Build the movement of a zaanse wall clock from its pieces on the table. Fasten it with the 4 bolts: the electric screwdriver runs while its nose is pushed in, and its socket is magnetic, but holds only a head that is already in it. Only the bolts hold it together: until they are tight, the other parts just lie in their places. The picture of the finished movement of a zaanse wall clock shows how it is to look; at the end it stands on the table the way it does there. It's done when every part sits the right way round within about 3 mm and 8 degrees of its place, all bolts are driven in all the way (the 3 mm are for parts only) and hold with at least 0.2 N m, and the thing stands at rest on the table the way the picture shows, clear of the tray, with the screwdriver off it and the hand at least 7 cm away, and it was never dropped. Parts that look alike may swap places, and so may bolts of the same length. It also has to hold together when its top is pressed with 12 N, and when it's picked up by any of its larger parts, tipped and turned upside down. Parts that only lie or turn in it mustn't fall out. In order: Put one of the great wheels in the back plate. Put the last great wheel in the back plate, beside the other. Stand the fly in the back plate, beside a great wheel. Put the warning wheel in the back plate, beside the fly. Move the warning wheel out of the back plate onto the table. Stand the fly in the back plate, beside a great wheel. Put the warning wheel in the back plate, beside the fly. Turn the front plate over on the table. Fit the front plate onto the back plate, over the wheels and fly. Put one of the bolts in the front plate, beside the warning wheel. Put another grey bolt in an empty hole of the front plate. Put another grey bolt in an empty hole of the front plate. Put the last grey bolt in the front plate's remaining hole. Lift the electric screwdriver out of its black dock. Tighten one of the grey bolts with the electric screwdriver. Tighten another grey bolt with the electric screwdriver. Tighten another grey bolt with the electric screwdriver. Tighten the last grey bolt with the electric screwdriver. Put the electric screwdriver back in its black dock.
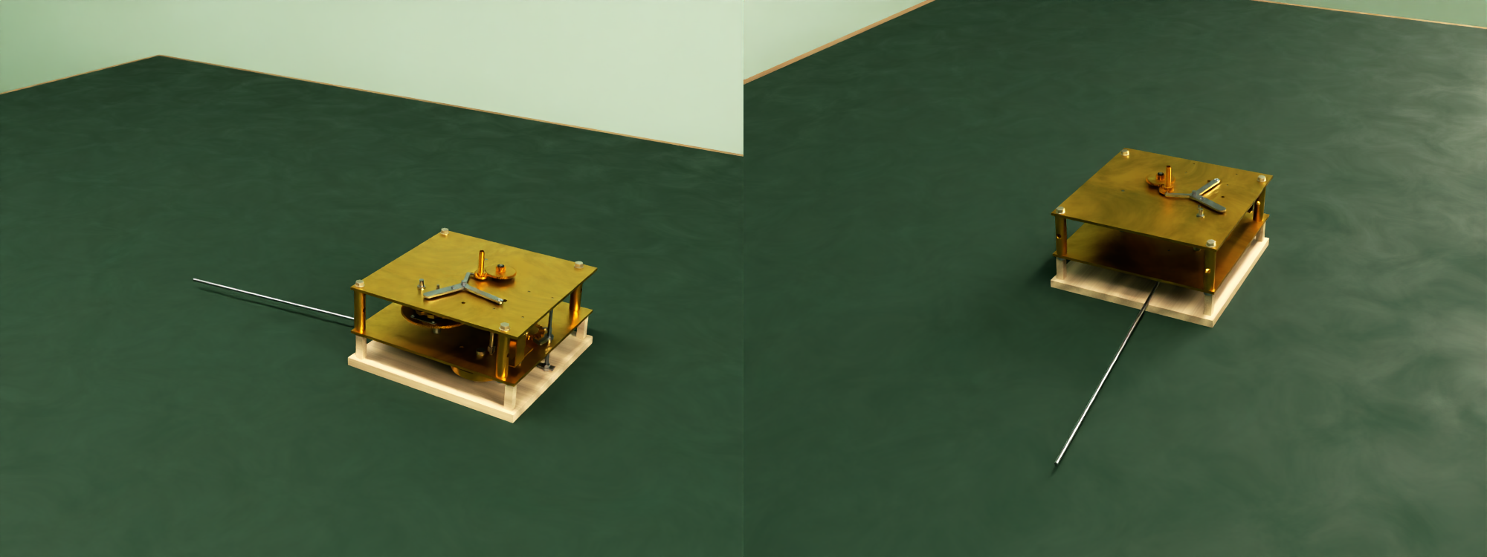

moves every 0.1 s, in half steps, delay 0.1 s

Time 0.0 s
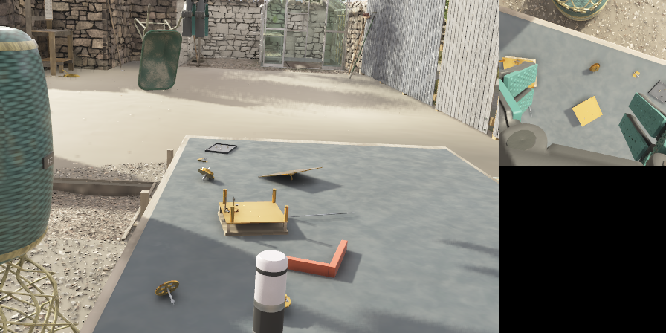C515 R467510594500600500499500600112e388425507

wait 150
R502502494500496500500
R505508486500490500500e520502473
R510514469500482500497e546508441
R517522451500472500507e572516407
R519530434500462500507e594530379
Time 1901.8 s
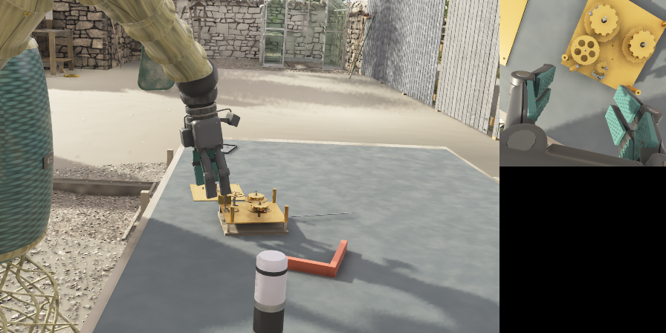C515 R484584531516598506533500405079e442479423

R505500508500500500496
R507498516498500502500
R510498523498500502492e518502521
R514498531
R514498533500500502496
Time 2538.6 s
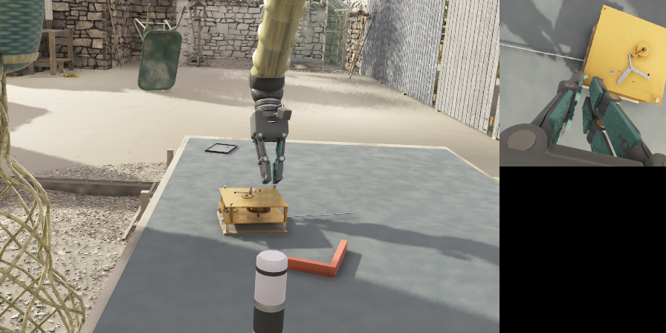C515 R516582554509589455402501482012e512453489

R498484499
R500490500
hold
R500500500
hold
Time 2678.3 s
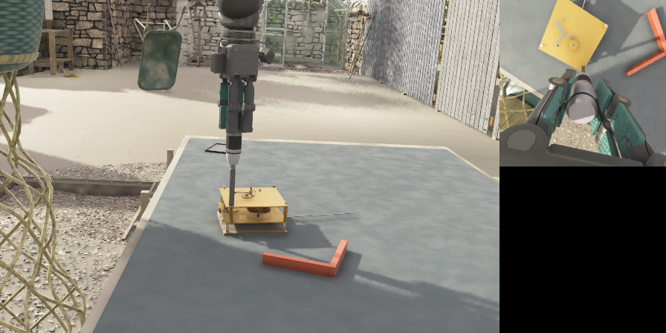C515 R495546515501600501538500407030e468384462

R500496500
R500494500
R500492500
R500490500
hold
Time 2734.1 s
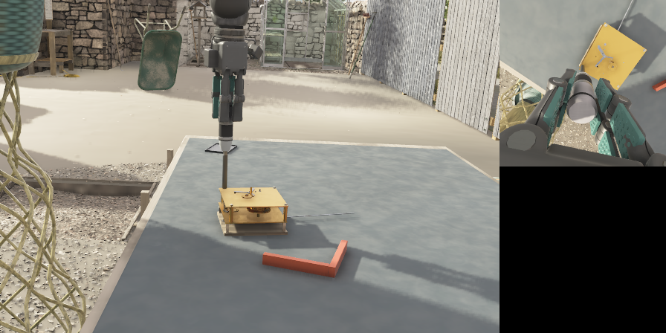C515 R490547543500600501538501407030e471383488

hold
hold
hold
hold
hold
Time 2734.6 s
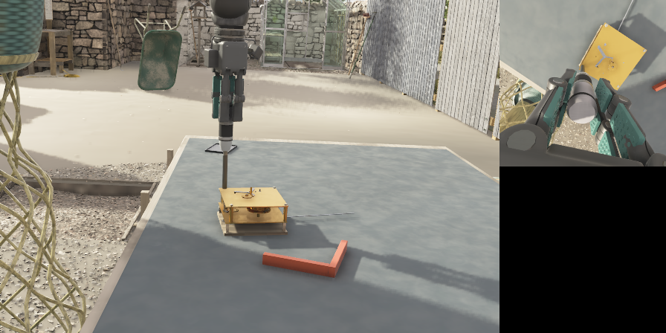C515 R490547543500600501538501407030e471383488

hold
hold
hold
hold
hold
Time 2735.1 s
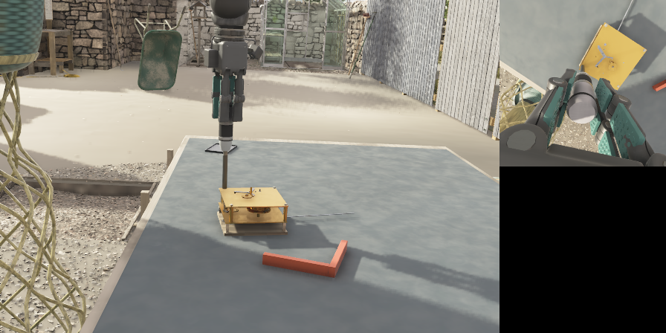C515 R490547543500600501538501407030e471383488

hold
hold
hold
hold
hold
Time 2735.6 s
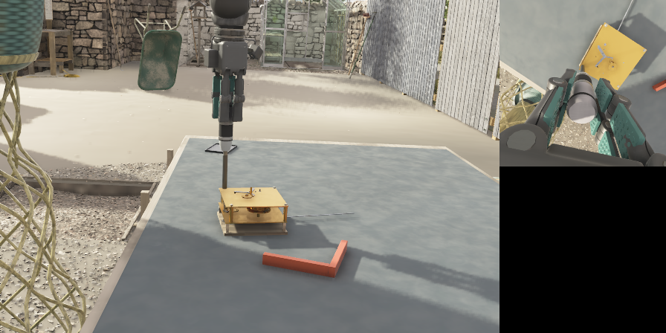C515 R490547543500600501538501407030e471383488

R500504500
R500502500
R498500500
R498496500
R498494500
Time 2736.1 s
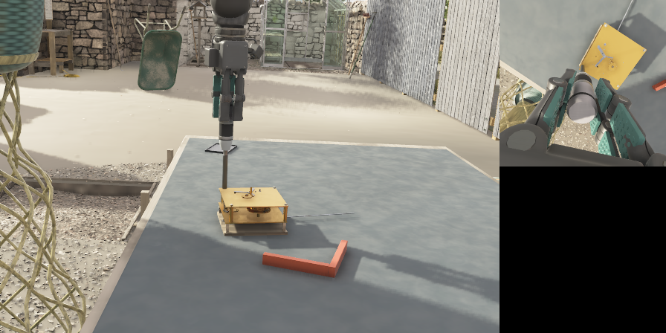C515 R490546543500600501538501407030e471383487

R498494500
R500492500
R498490500
hold
hold
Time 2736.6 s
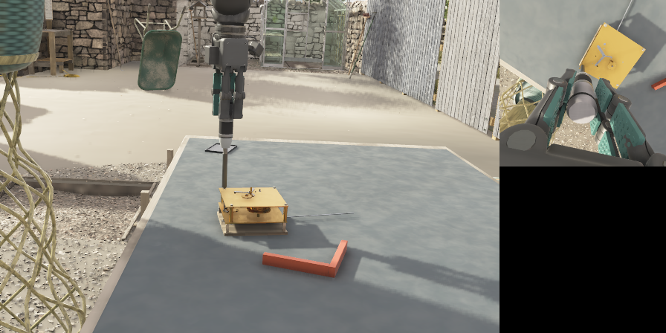C515 R490545543500600501538501407030e471382486

hold
hold
R500498500
hold
hold
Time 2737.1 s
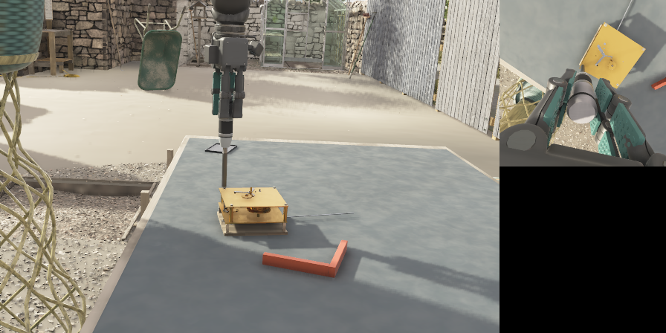C515 R490545543500600501538501407030e471382486

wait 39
R500496500
R500490500
R498482500
R498474500
R500468496500502500500
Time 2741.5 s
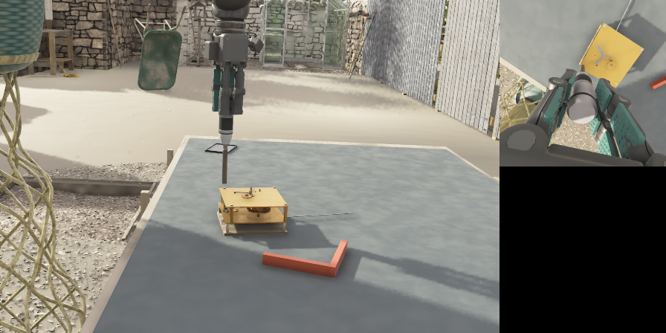C515 R490542542500600501538501407030e470381485

R501464486500508500500
R505468467500520500500e482476464
R506474445500534500500
R506482425500544500500
R509486411500554500500
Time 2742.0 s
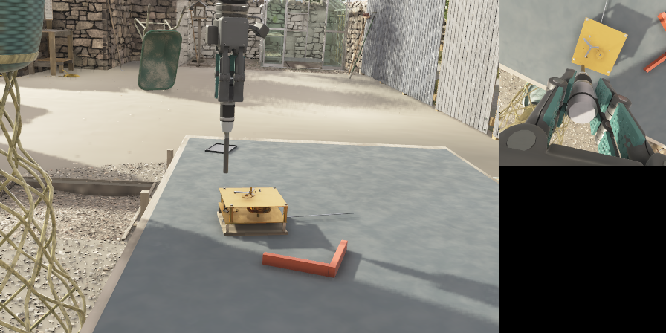C515 R491534533500600501519501402030e465375477

R510490402498560500500
R512490398498562500500
R512492398498562502500
R510490400498560502500
R510490398498560500500
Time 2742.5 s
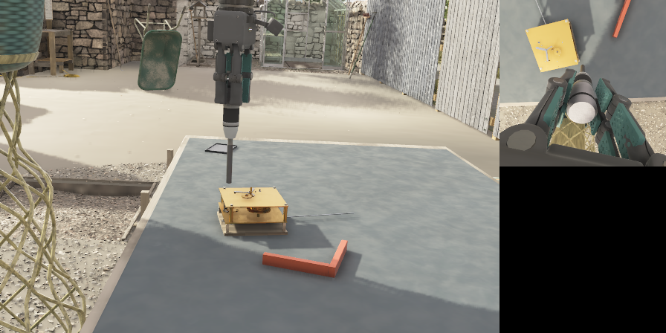C515 R494532506499600501462500408030e458368464

R510490398498562498500
R510490400498562500500
R512488400498560500500
R511490396498560500500
R511492396500562500500
